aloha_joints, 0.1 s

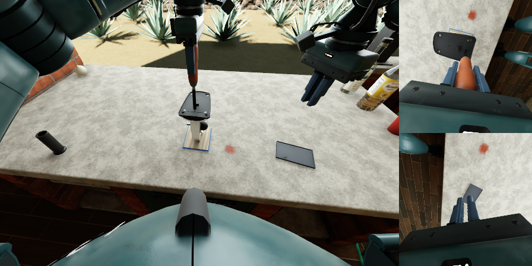R joints 104 59 -81 104 -78 108 -60, 424 -291 318, 0 0 -100, 96 29 0, 10. L joints 108 3 -86 52 -78 104 -49, 540 4 353, 0 -2 -100, -98 19 -1, 34. Torso joints 369. Base. Camera 109 -2 537, 68 -2 -73, -3 -100 0
[1.888, 0.045, -1.506, 0.911, -1.356, 1.807, -0.851, 0.31, 1.810, 1.038, -1.415, 1.821, -1.355, 1.890, -1.040, 0.09, 0.369, 0.000, 0.000, 0.000]

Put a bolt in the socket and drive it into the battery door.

[1.886, 0.045, -1.507, 0.914, -1.357, 1.805, -0.849, 0.00, 1.810, 1.039, -1.415, 1.822, -1.354, 1.890, -1.040, 0.09, 0.369, 0.000, 0.000, 0.000]
